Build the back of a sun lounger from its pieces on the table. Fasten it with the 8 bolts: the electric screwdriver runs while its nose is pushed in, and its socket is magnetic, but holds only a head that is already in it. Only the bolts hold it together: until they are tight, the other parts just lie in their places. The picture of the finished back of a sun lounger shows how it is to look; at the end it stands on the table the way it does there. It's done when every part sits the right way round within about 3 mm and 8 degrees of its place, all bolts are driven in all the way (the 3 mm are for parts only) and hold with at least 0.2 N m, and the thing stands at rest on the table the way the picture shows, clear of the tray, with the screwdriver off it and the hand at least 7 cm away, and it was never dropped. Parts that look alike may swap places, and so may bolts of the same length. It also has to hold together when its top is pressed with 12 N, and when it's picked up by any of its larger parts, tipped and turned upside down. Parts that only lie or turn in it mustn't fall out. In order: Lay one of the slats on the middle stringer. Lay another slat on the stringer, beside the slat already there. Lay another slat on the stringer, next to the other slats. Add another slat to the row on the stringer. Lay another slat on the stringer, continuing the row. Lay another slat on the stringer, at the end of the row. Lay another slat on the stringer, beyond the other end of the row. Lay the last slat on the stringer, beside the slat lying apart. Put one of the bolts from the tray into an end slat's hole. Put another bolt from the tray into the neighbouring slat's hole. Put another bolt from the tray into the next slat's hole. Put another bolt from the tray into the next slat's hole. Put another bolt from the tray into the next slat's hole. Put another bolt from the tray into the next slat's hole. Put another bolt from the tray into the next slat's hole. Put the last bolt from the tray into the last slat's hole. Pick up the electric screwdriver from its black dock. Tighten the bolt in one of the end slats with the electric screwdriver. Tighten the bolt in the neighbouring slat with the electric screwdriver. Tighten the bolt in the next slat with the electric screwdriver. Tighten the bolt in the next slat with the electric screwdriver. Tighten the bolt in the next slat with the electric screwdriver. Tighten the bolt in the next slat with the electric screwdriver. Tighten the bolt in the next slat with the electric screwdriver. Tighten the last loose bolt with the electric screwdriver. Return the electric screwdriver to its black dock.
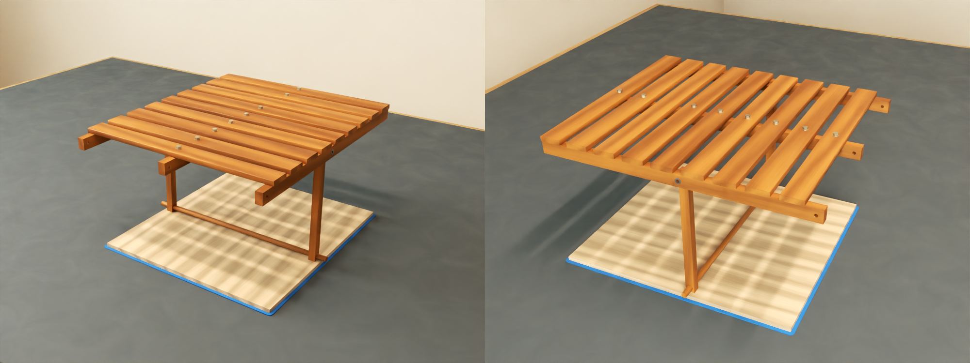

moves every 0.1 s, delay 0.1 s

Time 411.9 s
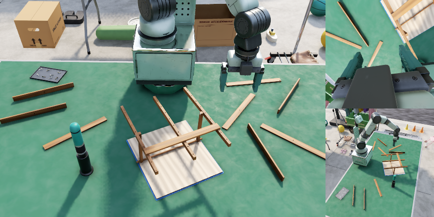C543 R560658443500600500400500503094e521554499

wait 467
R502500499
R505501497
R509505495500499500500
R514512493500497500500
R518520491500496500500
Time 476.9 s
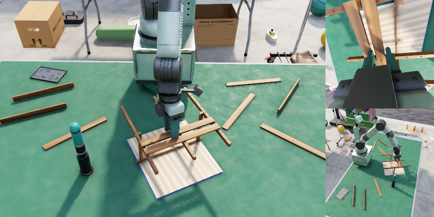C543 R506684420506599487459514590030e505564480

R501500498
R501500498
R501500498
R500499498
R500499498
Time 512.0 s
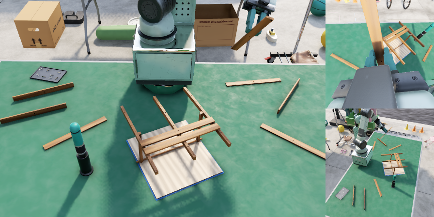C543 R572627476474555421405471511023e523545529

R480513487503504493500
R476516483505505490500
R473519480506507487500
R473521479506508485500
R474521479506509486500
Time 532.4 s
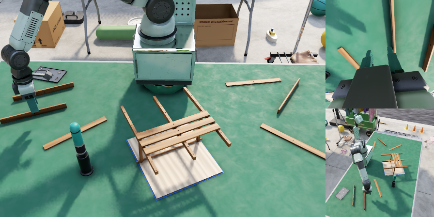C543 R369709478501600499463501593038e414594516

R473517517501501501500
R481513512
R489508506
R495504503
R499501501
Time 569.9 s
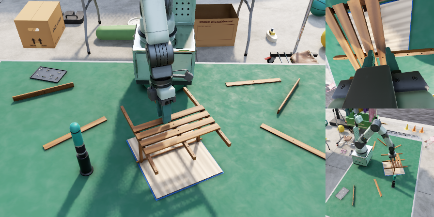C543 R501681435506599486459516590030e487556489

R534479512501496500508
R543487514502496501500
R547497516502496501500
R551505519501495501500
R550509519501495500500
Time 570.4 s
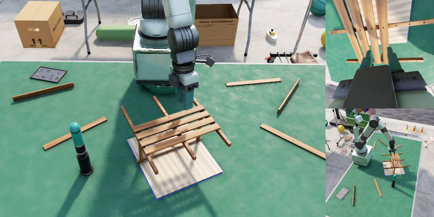C543 R522673442506599488453513587038e500551496

R553510518502494500500
R553510516502494501500
R552513516501495501500e530510492
R550517518501495501500
R551518520501495500500
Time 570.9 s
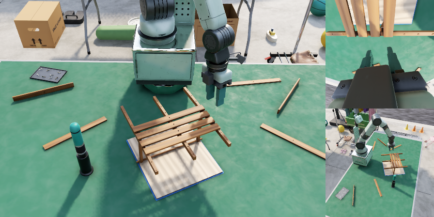C543 R549679452506599491444511582038e516556493

R551517521501495500500
R550516521502495501500
R549515522502494501500
R546516522501494500500
R545517523501495500500
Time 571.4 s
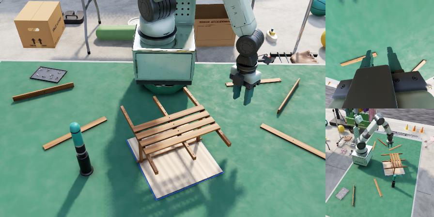C543 R576688463505600494436507577038e535564493

R545517523501495501500
R545516524501495501500
R545516527501495501500
R545517530501495501500e530522508
R544517530501494500500
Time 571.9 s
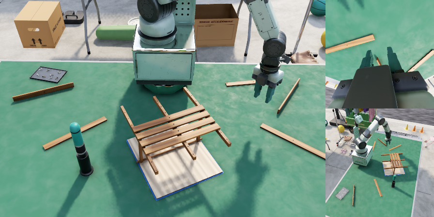C543 R597696475503600496430505571038e549573497

R543519531501494500500
R543520532501495501500
R541519531501495501500
R542518533501495501500
R539517532501495500500
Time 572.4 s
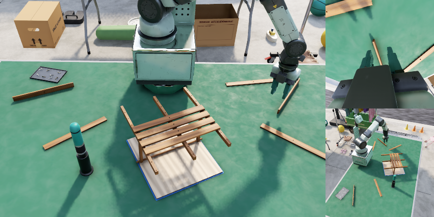C543 R622706493501600499423502563038e568590505

R534517530501496500500
R527516524
R520513518500499500500
R512509510500499500500
R506504505
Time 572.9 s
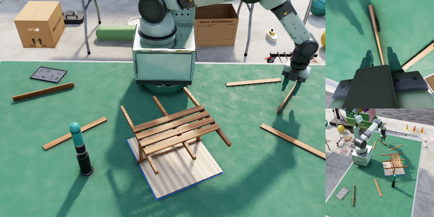C543 R636714506500600500420500560038e576602512

hold
R500500500
hold
hold
hold
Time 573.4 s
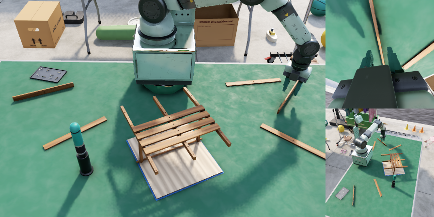C543 R637715507500600500420500559038e576602512

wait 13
R500501500
R501503500
R501507499
R501511499
R501512499
R503513498
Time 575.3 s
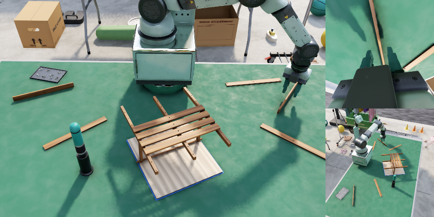C543 R637718506500600500420500559038e577605512

R504511496
R506506494
R507503494
R507501495
R505502496
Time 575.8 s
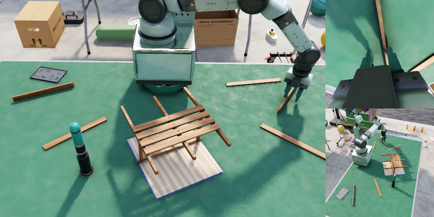C543 R640722504500600500420500559038e579611511

R504501497
R502501499
R499502501
R497504502
R496504503
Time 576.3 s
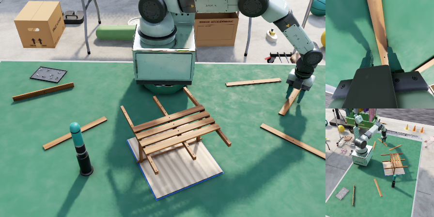C543 R641723503500600500420500559038e579612511

R497504503
R498504502
R499505501
hold
R500502500
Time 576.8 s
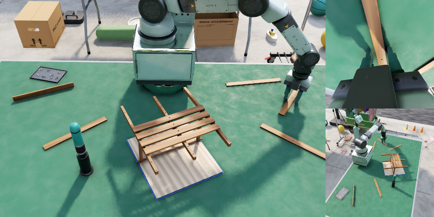C543 R640725504500600500420500559038e579612511

R499501500500500500462
hold
hold
hold
hold
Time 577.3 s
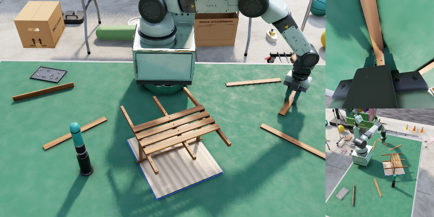C543 R640726504500600500420500559023e579613511

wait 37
R500499500
R500496499
R500491498499500500500
R498483495497499501500
R496475492495498503500e496482503
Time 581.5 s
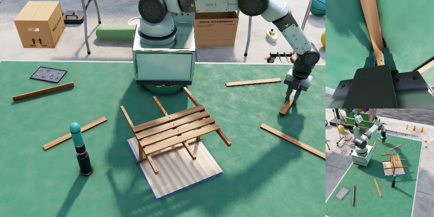C543 R640723504500600499419501559023e579611511

R493469487492497505500
R490466483490496506500
R487465478487495507500
R483466473485495509500
R481466471484495509500
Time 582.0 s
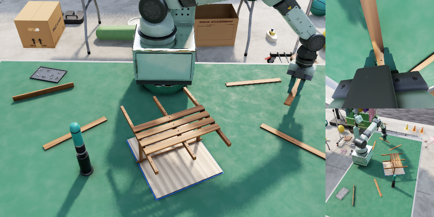C543 R634706495491598481415503553023e577600516

R480469472485495509500
R480470472485495510500
R478472471485495511500
R477470472485495511500
R476470473485496511500
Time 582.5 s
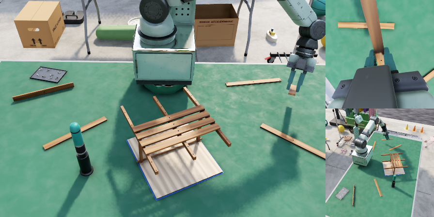C543 R624690480478586454410501544023e575590523

R475469475485496511500
R473471477486496511500
R472472477486496511500e494488509
R474474478486496511500
R474473477486497512500
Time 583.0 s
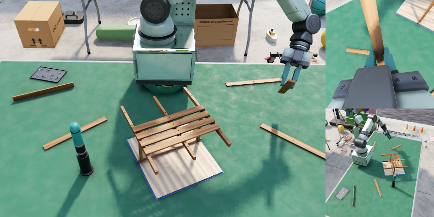C543 R609673466467563430407493537023e571582530

R475475478487497511500
R475477481489498509500
R478480486492498507500
R483485490495499504500
R488489492497500502500
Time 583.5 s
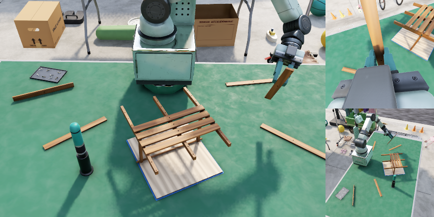C543 R598663457462546420408486535023e570579533

R495495496498500501500
hold
hold
R500500500
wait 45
R497500500
R492501499501501499500
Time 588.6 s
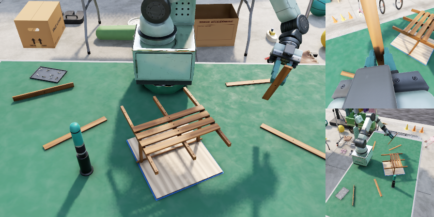C543 R596661456462544419408486536023e569578533

R485501496503501497500
R478502493505501494500
R471503492507502490500
R467504492510503487500
R467504493511504486500
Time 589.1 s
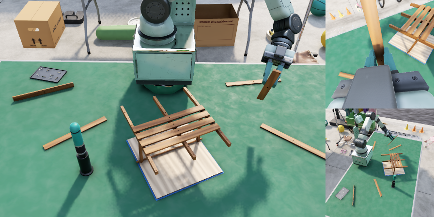C543 R586662453464552422407491537023e563571531

R466504493512505485500
R467504493512505485500
R468504492512506486500
R468503492512506486500
R467502493512506486500
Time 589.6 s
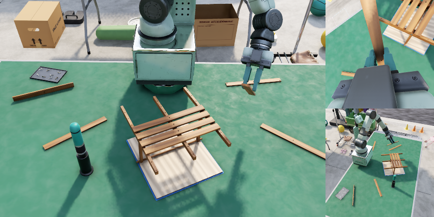C543 R569664449475575438411507544023e547558523

R466502495512506486500
R465503496513507487500
R465504496514507487500
R466504496514507488500
R467504497513508488500
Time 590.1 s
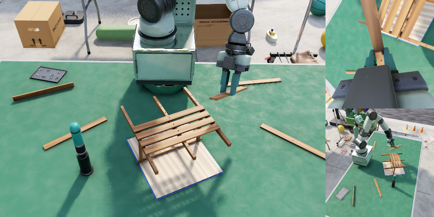C543 R549666446491592462421517559023e523549511

R465505498513508489500
R462506498512508490500
R458508497511509491500
R453509498508511492500
R449509500505513494500
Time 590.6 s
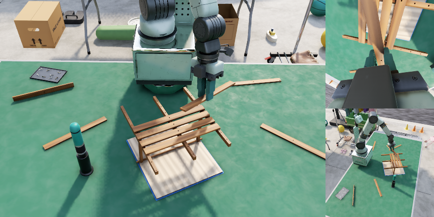C543 R529669444505598483434516574023e504549501

R448510502503513497500
R447513501502513498500
R452517500501512499500
R459519499501511499500
R469518499500508499500
